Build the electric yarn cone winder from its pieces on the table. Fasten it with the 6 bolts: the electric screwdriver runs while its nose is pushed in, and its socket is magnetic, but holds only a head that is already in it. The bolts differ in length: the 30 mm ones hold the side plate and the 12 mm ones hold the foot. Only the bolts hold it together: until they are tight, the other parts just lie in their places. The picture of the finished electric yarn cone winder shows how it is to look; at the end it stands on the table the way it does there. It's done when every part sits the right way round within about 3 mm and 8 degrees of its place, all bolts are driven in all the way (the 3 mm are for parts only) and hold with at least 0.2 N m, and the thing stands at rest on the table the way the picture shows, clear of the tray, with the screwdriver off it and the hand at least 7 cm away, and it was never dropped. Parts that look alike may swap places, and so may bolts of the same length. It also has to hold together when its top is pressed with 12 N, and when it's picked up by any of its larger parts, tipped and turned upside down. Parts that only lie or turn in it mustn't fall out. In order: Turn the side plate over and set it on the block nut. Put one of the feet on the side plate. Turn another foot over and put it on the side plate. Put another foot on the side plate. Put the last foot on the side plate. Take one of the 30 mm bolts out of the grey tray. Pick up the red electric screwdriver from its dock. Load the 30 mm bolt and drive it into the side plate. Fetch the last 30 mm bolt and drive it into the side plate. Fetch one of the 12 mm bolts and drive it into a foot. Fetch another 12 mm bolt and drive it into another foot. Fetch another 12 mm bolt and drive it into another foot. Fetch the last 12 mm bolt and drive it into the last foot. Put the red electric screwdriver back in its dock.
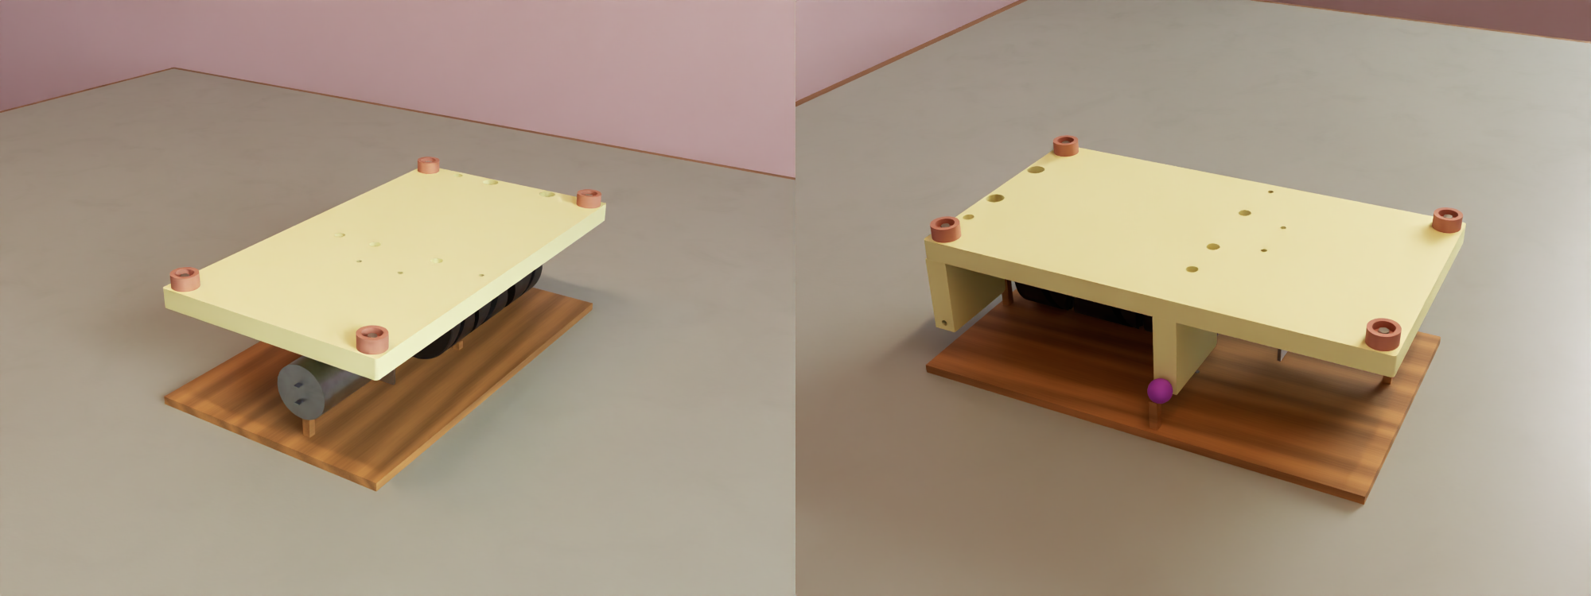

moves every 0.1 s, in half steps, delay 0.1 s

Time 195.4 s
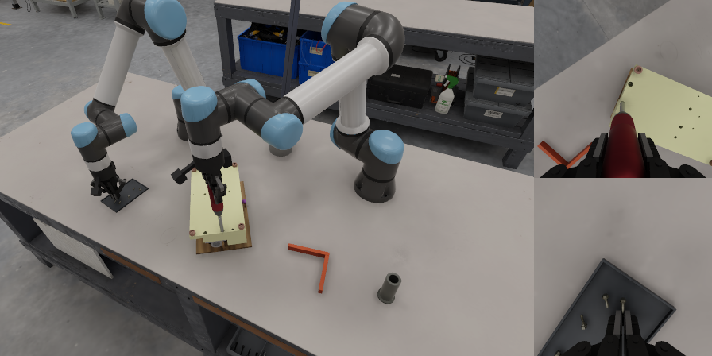C544 R352725460500600500400500502002 L460666403499600501449499586033

L500502500
L500502500
L500502500
L500502500
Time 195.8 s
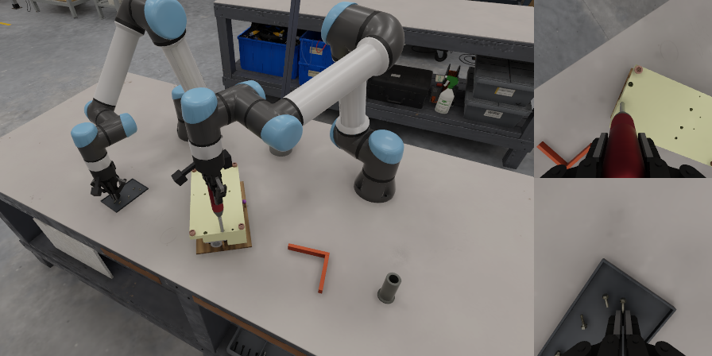C544 R352725460500600500400500502002 L460667403499600501449499586033

hold
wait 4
L500500500
hold
L500500500
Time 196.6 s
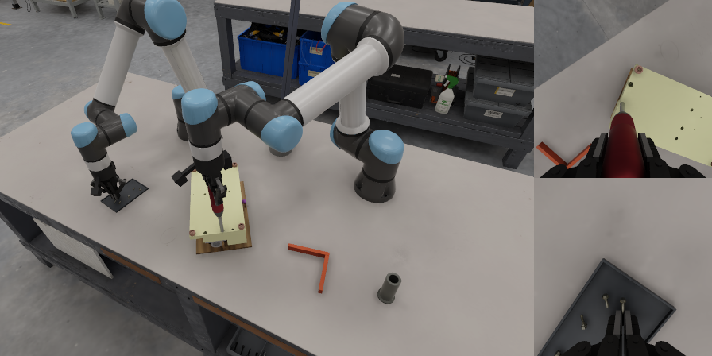C544 R352725460500600500400500502002 L460667403499600501449499586033

L500502500
L500504500
L500504500
L500504500
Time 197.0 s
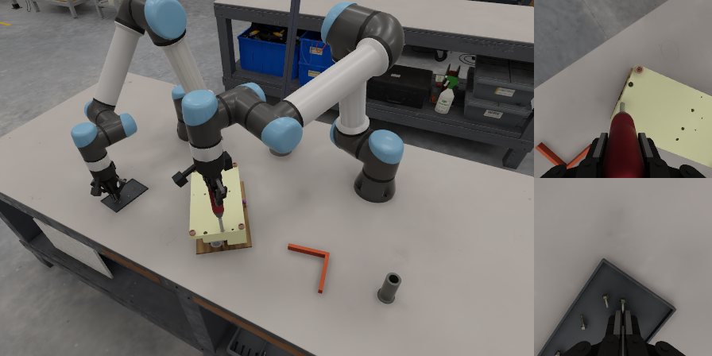C544 R352725460500600500400500502002 L460668403499600501449499586033

L500506500
hold
L500506500
hold
hold
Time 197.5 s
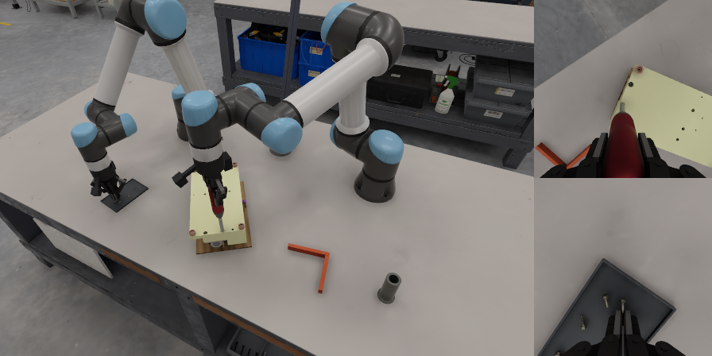C544 R352725460500600500400500502002 L460668403499600501449499586033

hold
L500506500
hold
hold
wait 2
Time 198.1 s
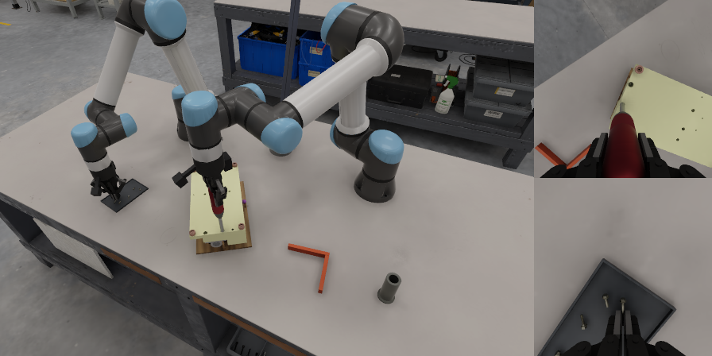C544 R352725460500600500400500502002 L460668403499600501449499586033

L500506500
hold
hold
hold
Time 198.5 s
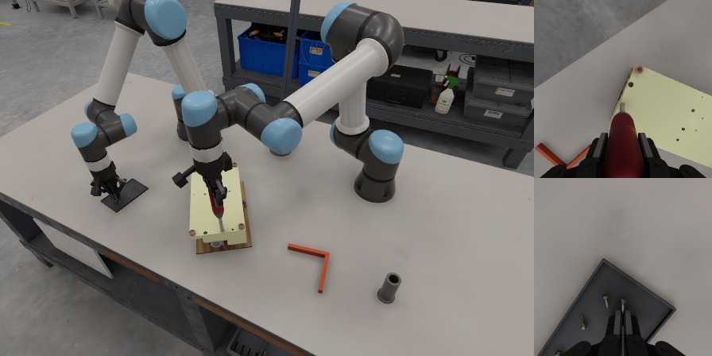C544 R352725460500600500400500502002 L460668403499600501449499586033

L500506500
hold
hold
hold
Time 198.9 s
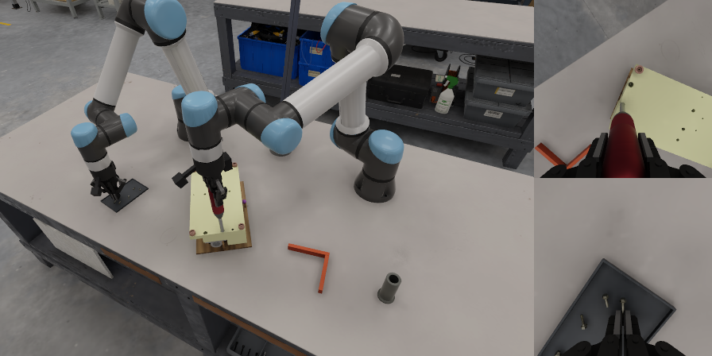C544 R352725460500600500400500502002 L460669403499600501449499586033

hold
L500506500
hold
hold
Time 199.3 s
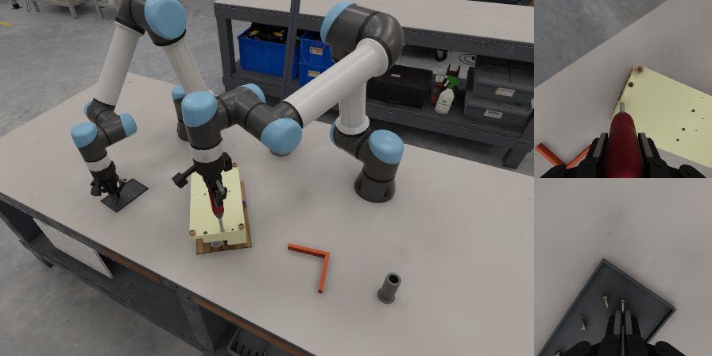C544 R352725460500600500400500502002 L460669403499600501449499586033

L500506500
hold
hold
hold
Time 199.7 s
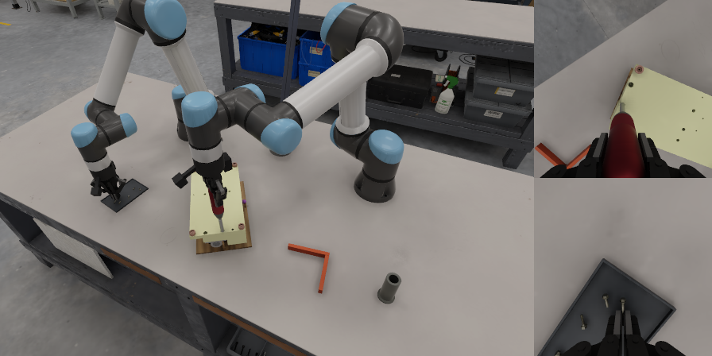C544 R352725460500600500400500502002 L460669403499600501449499586033

hold
hold
hold
R504494498
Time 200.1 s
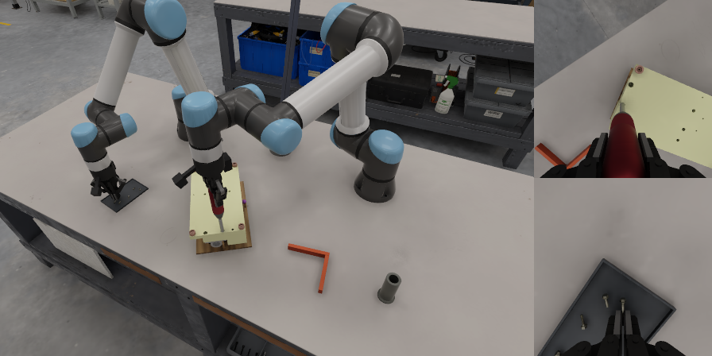C544 R352725460500600500400500502002 L460669403499600501449499586033

R509474495497498499500 L500506500
R522458486493492495500
R542456476486486487500
R559464470483480480500
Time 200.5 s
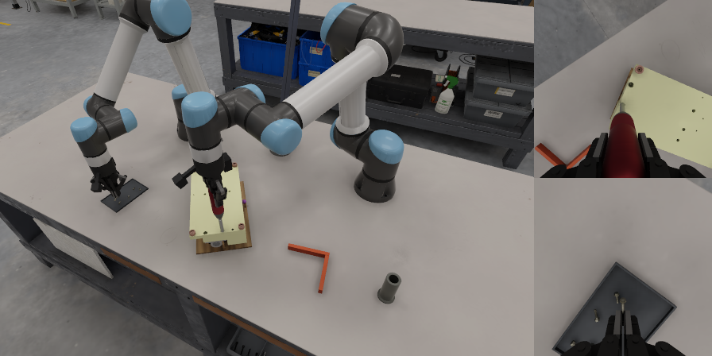C544 R356719457503600496400503498002 L460669403499600501449499586033

R564472467479476477500
R564478467478476475500
R560482469478476475500
R559482470476476476500
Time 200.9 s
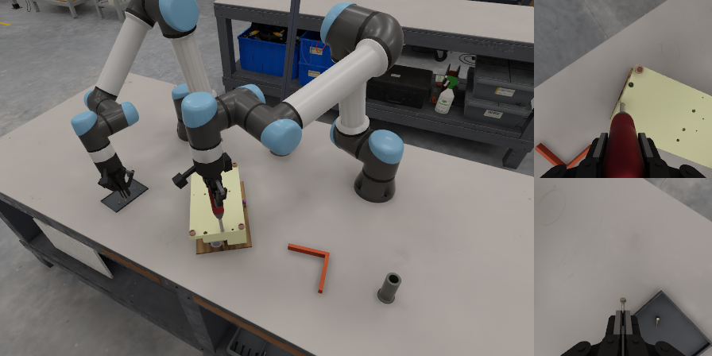C544 R368714451518597485403515482002 L460669403499600501449499586033

R560482471477476478500 L498506501
R560484473479476477500
R560486473478476475500 L500506500
R558486472478476475500
